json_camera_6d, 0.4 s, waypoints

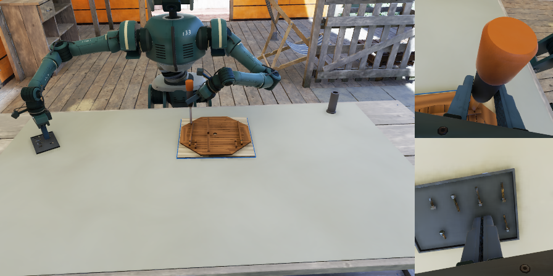R -728 -9 1439, 2 83 56, -61 -43 67, 2. L -76 -172 1426, -74 39 54, 30 -53 79, 29. Base. Camera 793, -1 -83 -55
{"right": {"position": [-0.728, -0.009, 1.439], "rotation": [-0.794, 0.352, -0.496, -0.608, -0.430, 0.668], "gripper": 0.002}, "left": {"position": [-0.076, -0.172, 1.426], "rotation": [-0.596, -0.753, -0.279, 0.300, -0.532, 0.792], "gripper": 0.029}, "base": [0.000, 0.000, 0.000]}

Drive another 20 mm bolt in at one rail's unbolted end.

{"right": {"position": [-0.728, -0.009, 1.439], "rotation": [-0.794, 0.353, -0.495, -0.608, -0.430, 0.668], "gripper": 0.000}, "left": {"position": [-0.077, -0.170, 1.429], "rotation": [-0.593, -0.755, -0.278, 0.302, -0.529, 0.793], "gripper": 0.000}, "base": [0.000, 0.000, 0.000]}
